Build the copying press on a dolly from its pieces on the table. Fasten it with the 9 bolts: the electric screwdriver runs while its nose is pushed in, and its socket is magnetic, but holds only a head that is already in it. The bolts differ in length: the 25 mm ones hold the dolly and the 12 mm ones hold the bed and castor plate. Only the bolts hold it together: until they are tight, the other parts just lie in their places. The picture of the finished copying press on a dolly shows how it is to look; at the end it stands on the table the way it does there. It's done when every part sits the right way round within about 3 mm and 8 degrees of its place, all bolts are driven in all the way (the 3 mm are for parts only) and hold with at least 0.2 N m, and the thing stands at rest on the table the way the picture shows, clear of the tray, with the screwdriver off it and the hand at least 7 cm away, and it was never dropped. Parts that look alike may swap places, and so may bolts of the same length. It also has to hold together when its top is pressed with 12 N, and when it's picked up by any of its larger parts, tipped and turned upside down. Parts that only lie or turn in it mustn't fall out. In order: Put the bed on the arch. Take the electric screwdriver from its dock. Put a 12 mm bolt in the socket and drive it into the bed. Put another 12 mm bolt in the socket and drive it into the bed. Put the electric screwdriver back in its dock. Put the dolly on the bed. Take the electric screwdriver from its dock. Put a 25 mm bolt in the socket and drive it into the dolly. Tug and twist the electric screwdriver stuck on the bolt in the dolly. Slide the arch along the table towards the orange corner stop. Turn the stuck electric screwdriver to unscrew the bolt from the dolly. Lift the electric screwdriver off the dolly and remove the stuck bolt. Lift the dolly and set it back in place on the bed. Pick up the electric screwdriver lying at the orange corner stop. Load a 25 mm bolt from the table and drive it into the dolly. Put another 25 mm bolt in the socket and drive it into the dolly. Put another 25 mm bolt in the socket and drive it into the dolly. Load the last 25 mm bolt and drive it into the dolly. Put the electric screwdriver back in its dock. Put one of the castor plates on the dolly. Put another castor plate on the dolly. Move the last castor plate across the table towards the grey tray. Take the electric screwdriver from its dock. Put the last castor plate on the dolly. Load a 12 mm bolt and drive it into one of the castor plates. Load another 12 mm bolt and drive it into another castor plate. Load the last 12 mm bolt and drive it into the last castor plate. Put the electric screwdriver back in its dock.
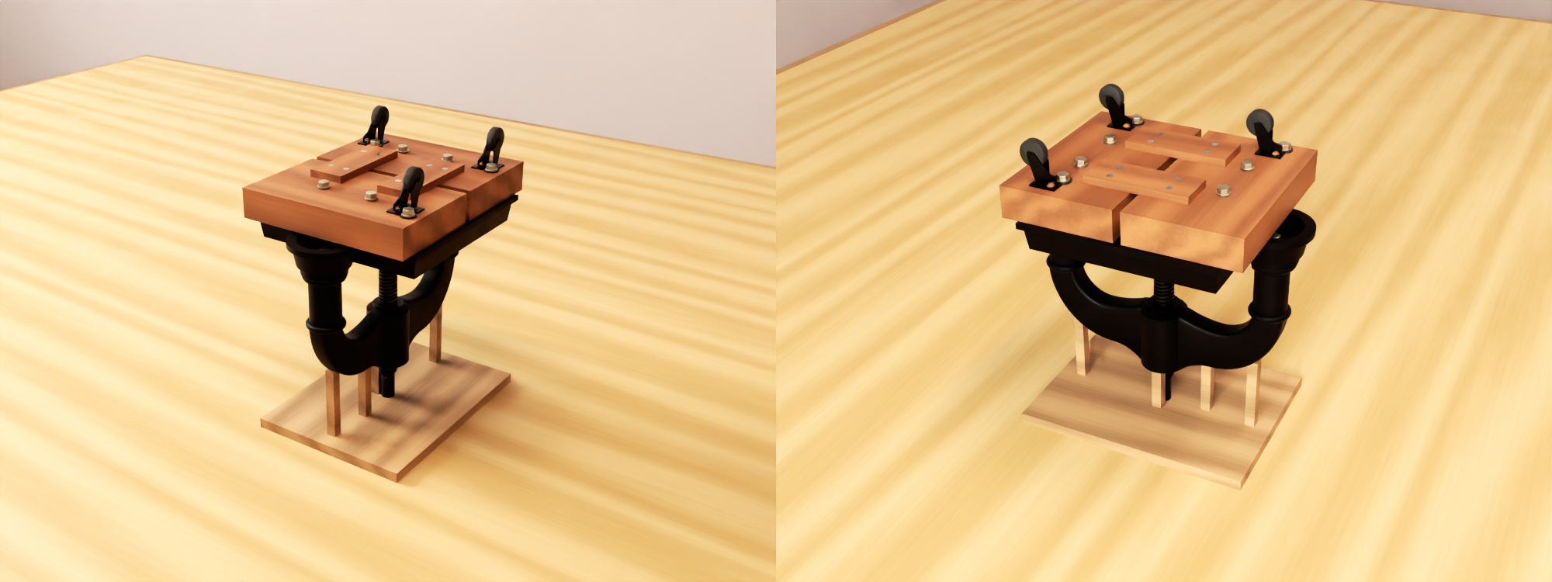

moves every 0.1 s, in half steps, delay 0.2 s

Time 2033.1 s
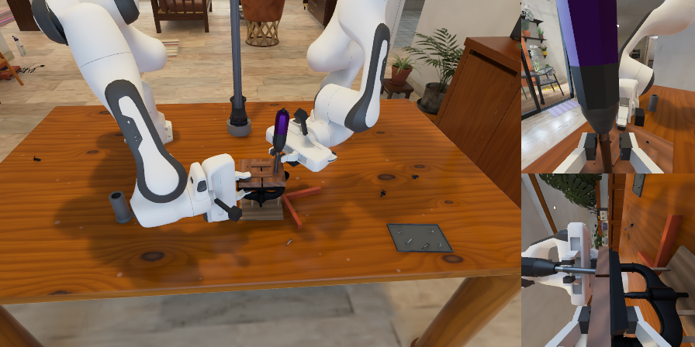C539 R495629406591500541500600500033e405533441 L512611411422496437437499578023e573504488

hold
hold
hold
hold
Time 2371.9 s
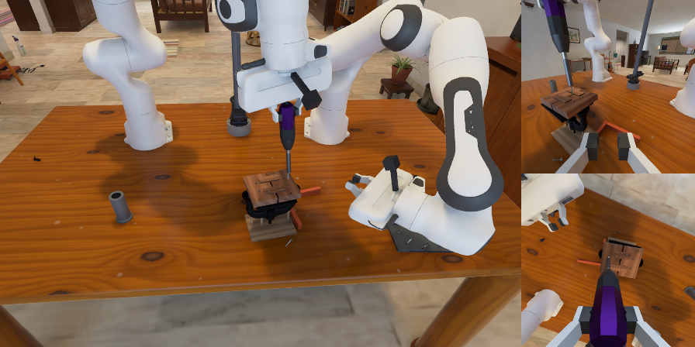C539 R516576398510600500410509456032e418510473 L558617394425500566566500575020e602547451

hold
hold
hold
hold
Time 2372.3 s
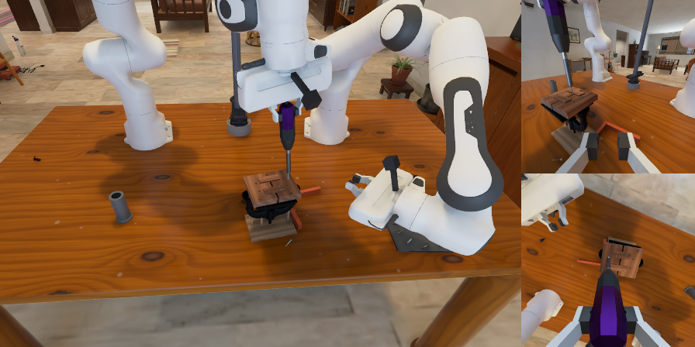C539 R516576398510600500410509456032e418510473 L558617394425500566566500575020e602547451

hold
hold
hold
hold
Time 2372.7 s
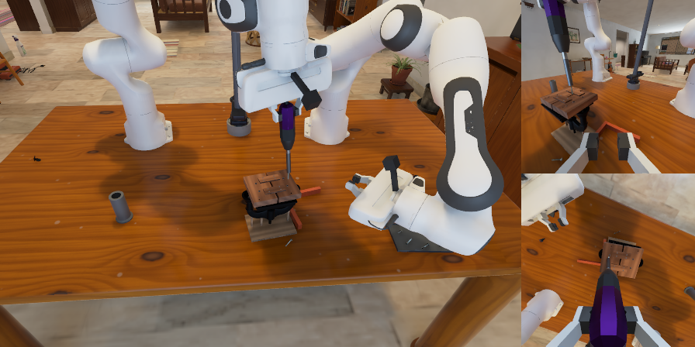C539 R516576398510600500410509456032e418510473 L558617394425500566566500575020e602547451

hold
hold
hold
hold
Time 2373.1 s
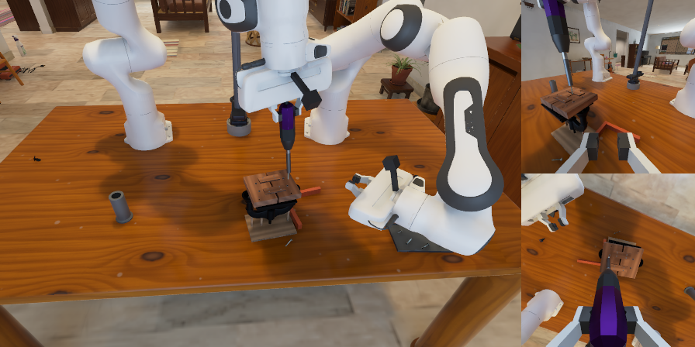C539 R516576398510600500410509456032e418510473 L558617394425500566566500575020e602547451

hold
hold
hold
hold
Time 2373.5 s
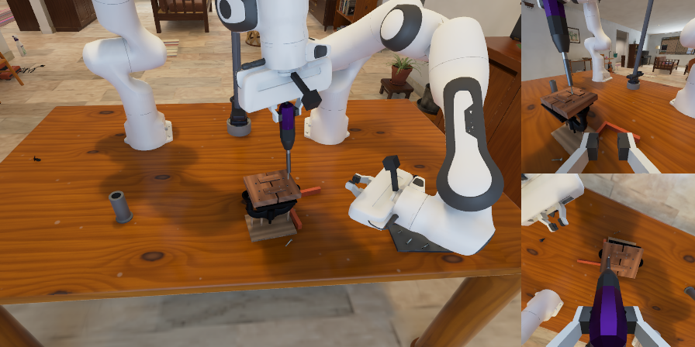C539 R516576398510600500410509456032e418510473 L558617394425500566566500575020e602547451

hold
hold
hold
hold
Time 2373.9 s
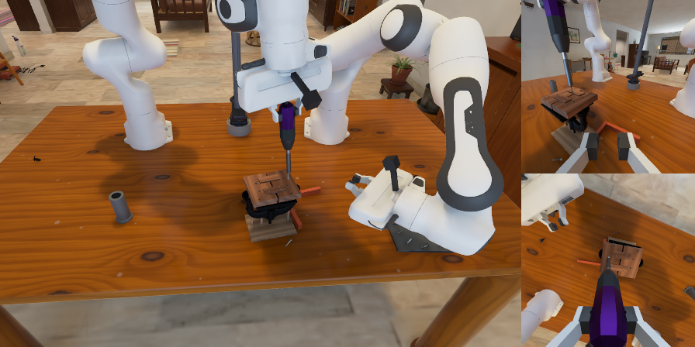C539 R516576398510600500410509456032e418510473 L558617394425500566566500575020e602547451

hold
hold
hold
hold
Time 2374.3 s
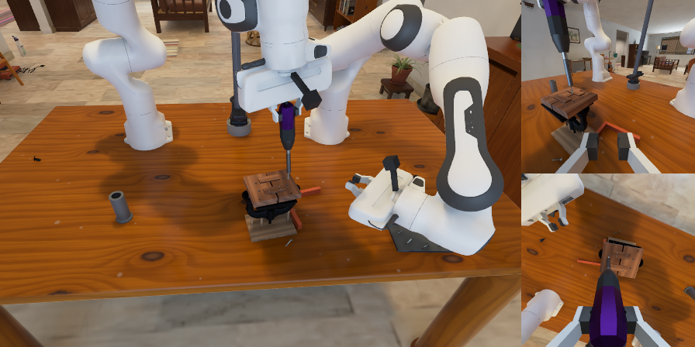C539 R516576398510600500410509456032e418510473 L558617394425500566566500575020e602547451

hold
hold
hold
hold
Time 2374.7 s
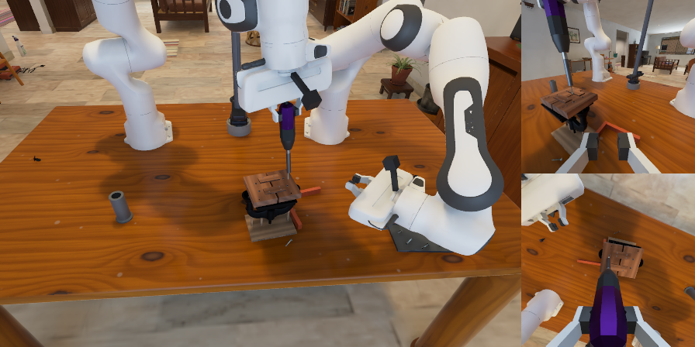C539 R516576398510600500410509456032e418510473 L558617394425500566566500575020e602547451

hold
hold
hold
hold
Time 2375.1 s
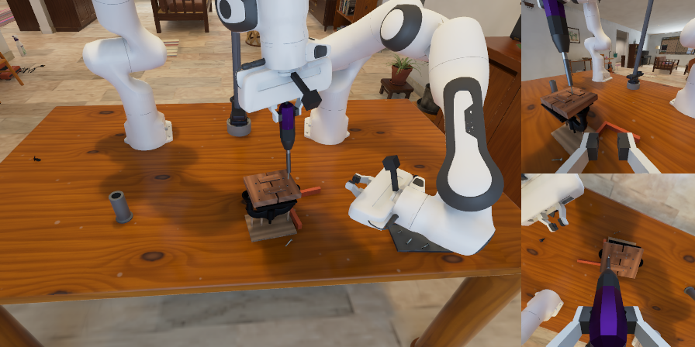C539 R516576398510600500410509456032e418510473 L558617394425500566566500575020e602547451

hold
hold
hold
L500500503
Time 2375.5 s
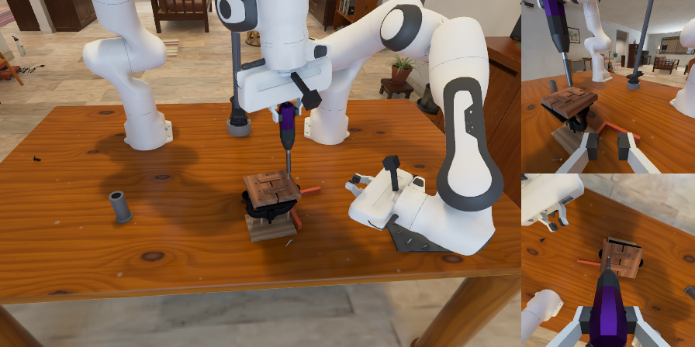C539 R516576398510600500410509456032e418510473 L558617394425500566566500575020e602547451

L497500509
L493500518
L492500531
L488498544
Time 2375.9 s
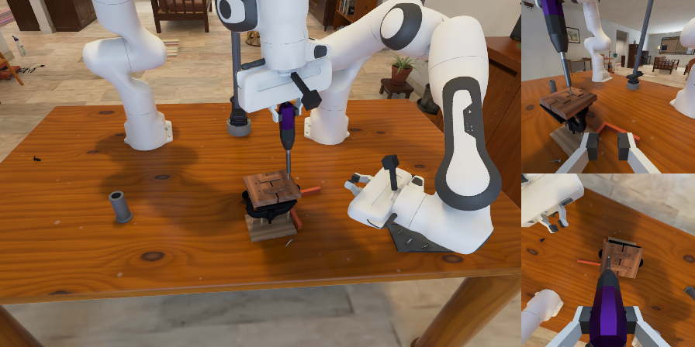C539 R516576398510600500410509456032e418510473 L557617395425500566566500575020e602546451

L486498554e503458525
L486498557
L489502551
L489500540
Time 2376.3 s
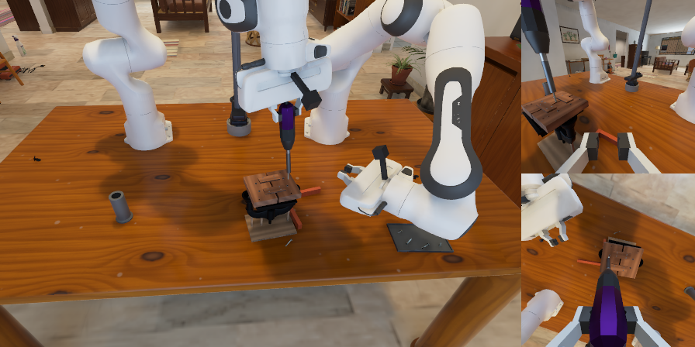C539 R516576398510600500410509456032e418510473 L554617405424500566566500576020e602539455

L493500527
L497500514
hold
hold
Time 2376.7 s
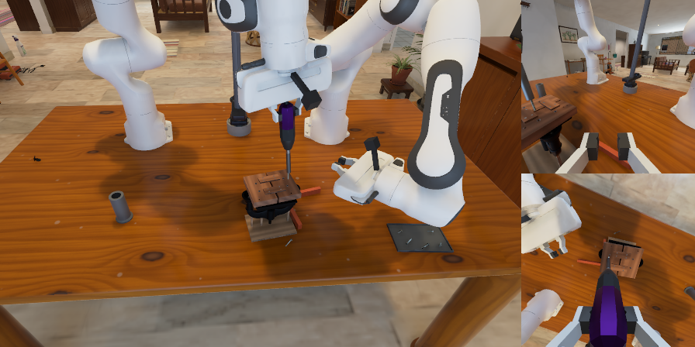C539 R516576398510600500410509456032e418510473 L552617413424500565565500576020e601533459

L500500500
L499500501
hold
hold
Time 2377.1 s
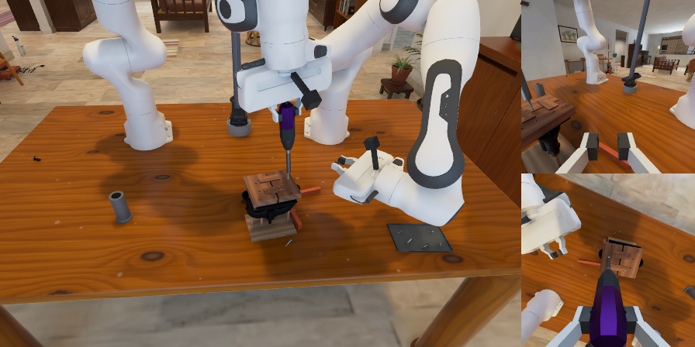C539 R516576398510600500410509456032e418510473 L553617413425500566566500575020e601533459

hold
hold
hold
hold
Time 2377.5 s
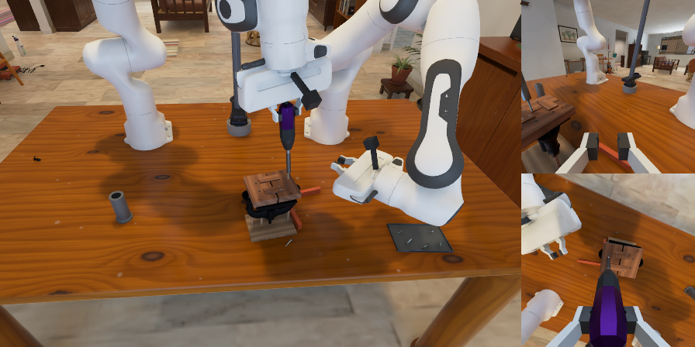C539 R516576398510600500410509456032e418510473 L552617413425500566566500575020e601533459

hold
hold
hold
hold
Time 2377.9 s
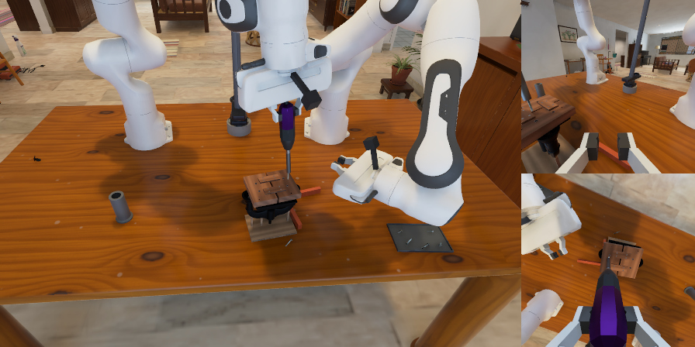C539 R516576398510600500410509456032e418510473 L552617413425500566566500575020e601533459

hold
hold
hold
hold
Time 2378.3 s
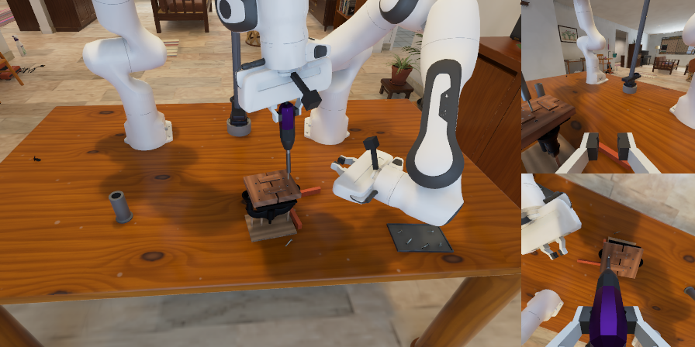C539 R516576398510600500410509456032e418510473 L552617413425500566566500575020e601533459

hold
hold
hold
hold
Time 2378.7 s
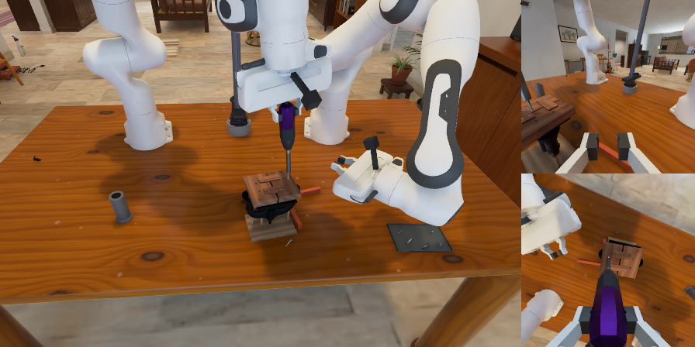C539 R516576398510600500410509456032e418510473 L552617413425500566566500575020e601533459

hold
hold
R500496500
R500492500
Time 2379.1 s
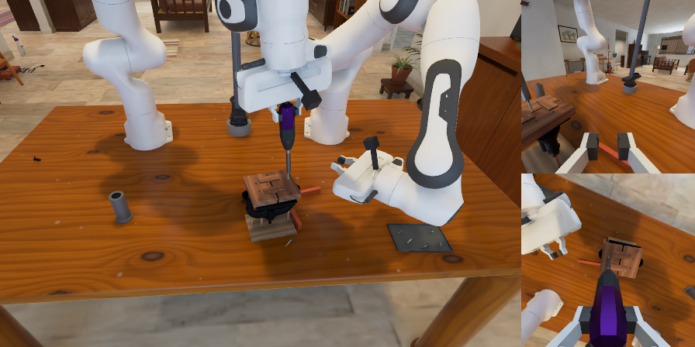C539 R516576398510600500410509456032e418510473 L552617413425500566566500575020e601533459

R501486501500496500500
R504476504499492501500
R510468507499488501500
R521464513499482501500
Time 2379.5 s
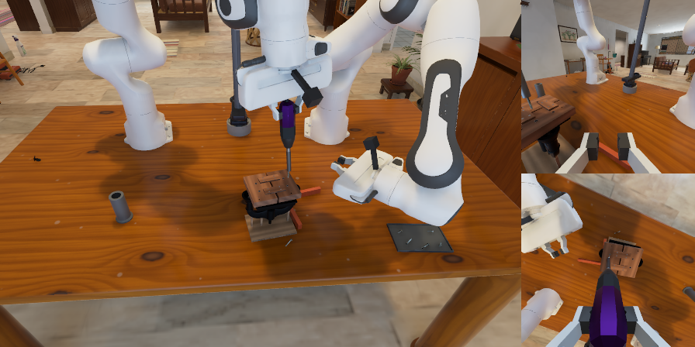C539 R516574398510600500411509455032e418510473 L552617413425500566566500575020e601533459

R533466518499476504500
R541468524499470504500
R547476529497466503500
R550482532497464503500
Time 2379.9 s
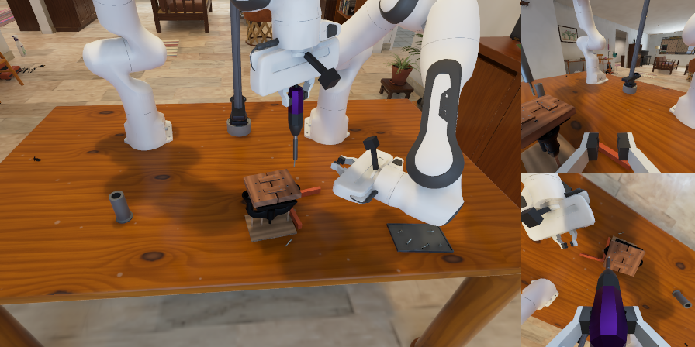C539 R522567401507600500419506441032e420511472 L552617413425500566566500575020e601533459

R551490534497464503500
R553494532497466503500
R554498534499466504500
R553504532499466504500
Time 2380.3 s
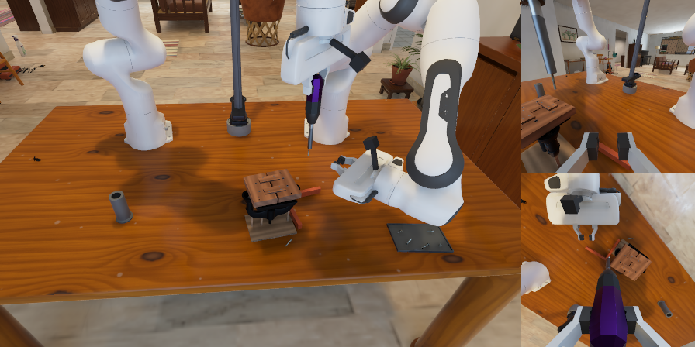C539 R532564408505600500438503422032e426515470 L552617413425500566566500575020e601533459

R550512529500466503500
R545520528500468503500
R537528522499472501500
R530532515499478501500
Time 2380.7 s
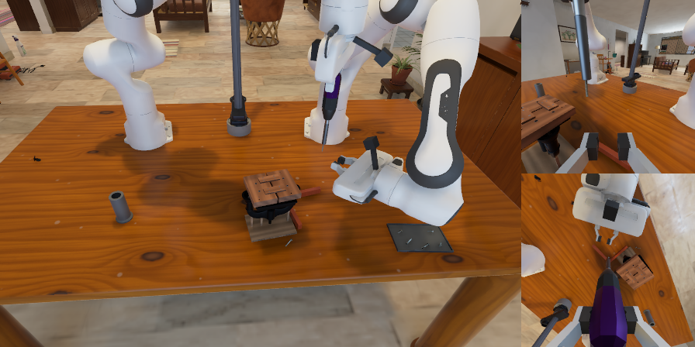C539 R544566415502600501463501407032e436523468 L552617413425500566566500575020e601533459

R517530508499484501500
R509528506501490501500
R503518503500496500500
R500514500
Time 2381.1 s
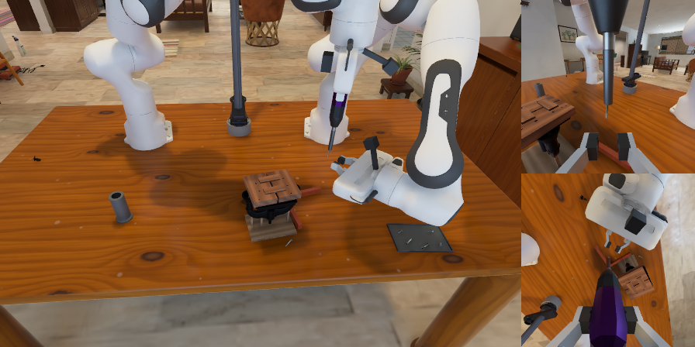C539 R549573418500600500475500403032e439526467 L552617413425500566566500575020e601533459

R500506500
hold
hold
R500498500
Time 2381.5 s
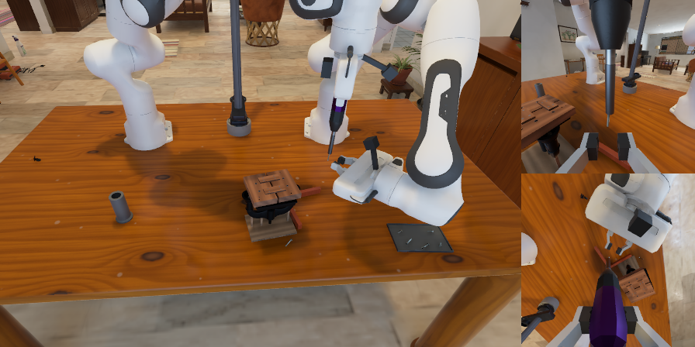C539 R549575418500600500476500403032e439526467 L552617413425500566566500575020e601533459

hold
hold
hold
hold
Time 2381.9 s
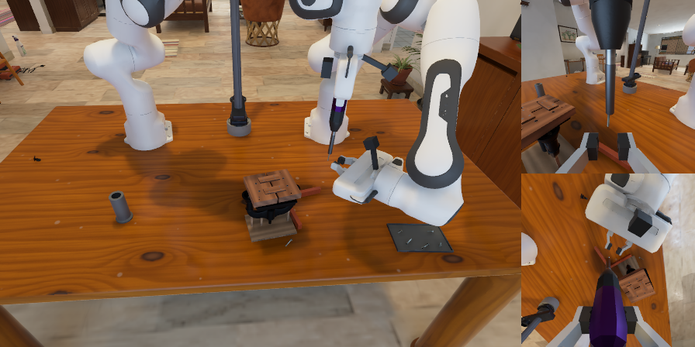C539 R549575418500600500476500403032e439526467 L552617413425500566566500575020e601533459

hold
hold
hold
hold
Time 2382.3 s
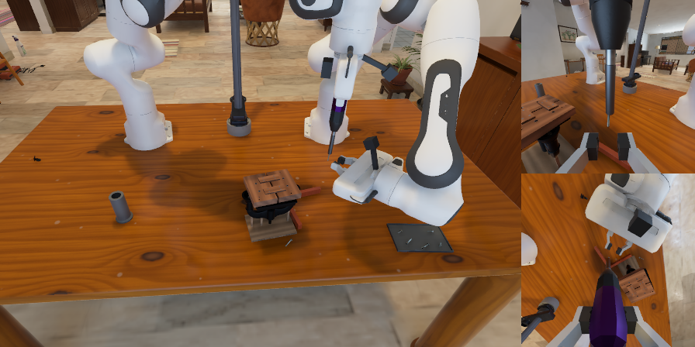C539 R549575418500600500476500403032e439526467 L552617413425500566566500575020e601533459

hold
hold
hold
hold
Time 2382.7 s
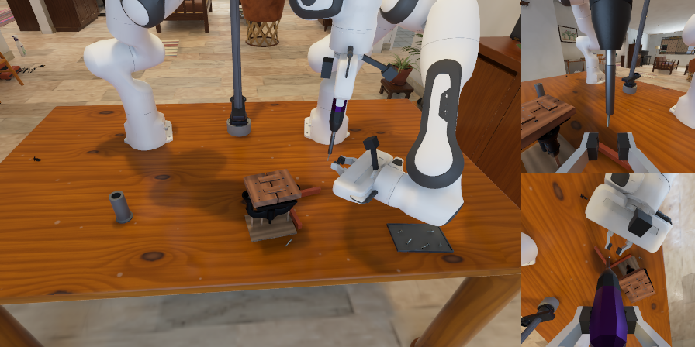C539 R549575418500600500476500403032e439526467 L552617413425500566566500575020e601533459

hold
hold
hold
hold
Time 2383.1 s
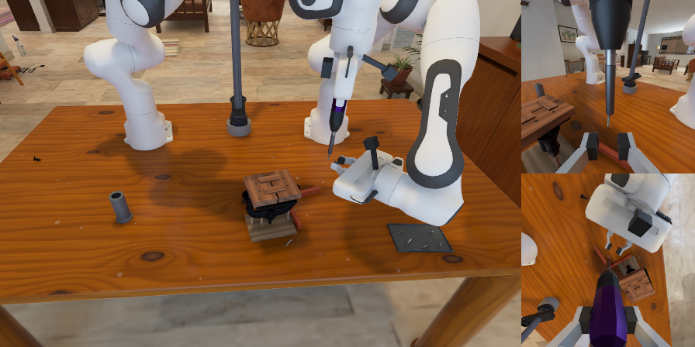C539 R549575418500600500476500403032e439526467 L552617413425500566566500575020e601533459

hold
hold
hold
hold
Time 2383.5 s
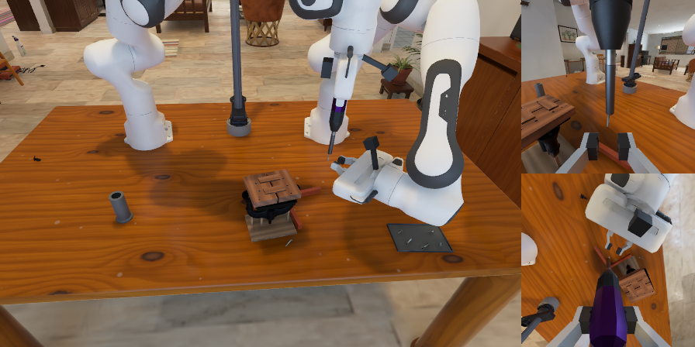C539 R549575418500600500476500403032e439526467 L552617413425500566566500575020e601533459

hold
hold
hold
hold
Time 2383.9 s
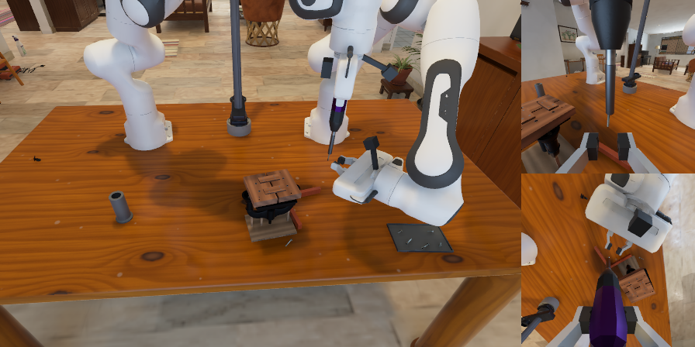C539 R549575418500600500476500403032e439526467 L552617413425500566566500575020e601533459

hold
hold
hold
hold
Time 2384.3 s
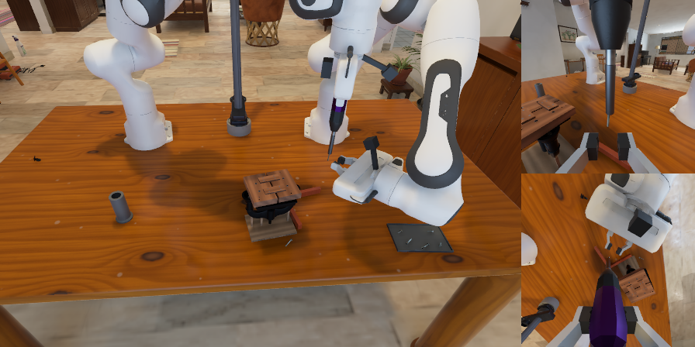C539 R549575418500600500476500403032e439526467 L552617413425500566566500575020e601533459

hold
hold
hold
hold
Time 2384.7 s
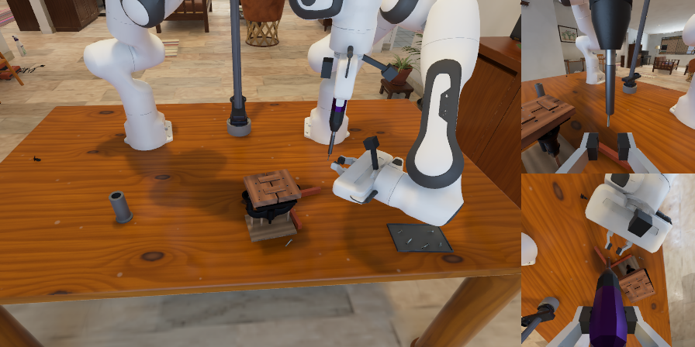C539 R549575418500600500476500403032e439526467 L552617413425500566566500575020e601533459

hold
hold
hold
hold
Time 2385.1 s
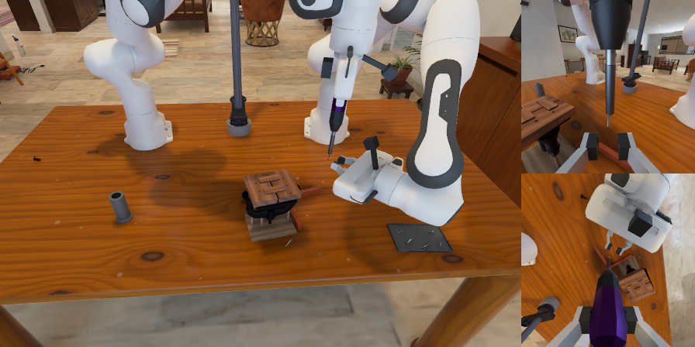C539 R549575418500600500476500403032e439526467 L552617413425500566566500575020e601533459

hold
hold
hold
hold
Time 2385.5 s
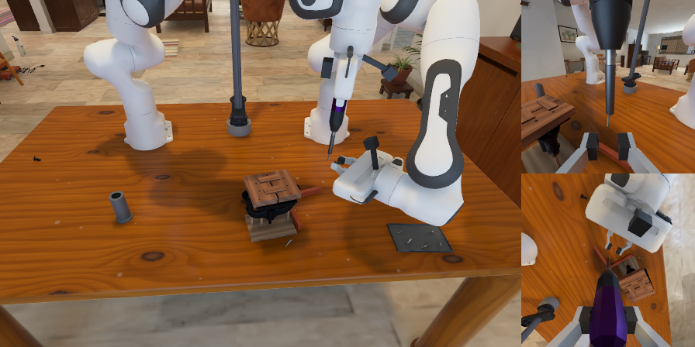C539 R549575418500600500476500403032e439526467 L552617413425500566566500575020e601533459

hold
hold
hold
hold
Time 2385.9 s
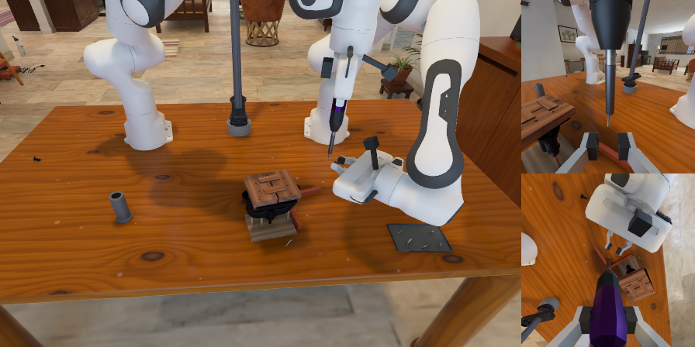C539 R549575418500600500476500403032e439526467 L552617413425500566566500575020e601533459

hold
hold
hold
hold
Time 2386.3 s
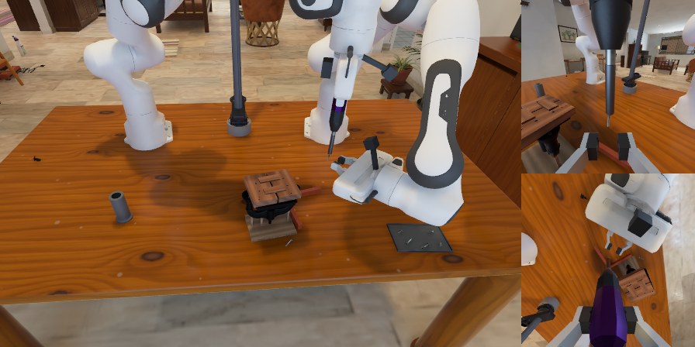C539 R549575418500600500476500403032e439526467 L552617413425500566566500575020e601533459

hold
hold
hold
L499500501
